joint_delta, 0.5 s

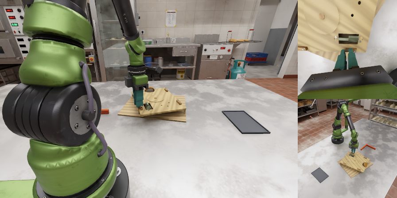R joints 17 20 2 121 -13 46 -141, 338 -93 58, 0 0 -100, -91 -42 0, 11. Camera -174 -122 314, 90 -2 -43, -3 -100 -1

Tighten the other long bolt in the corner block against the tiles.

R499501499499498503502494
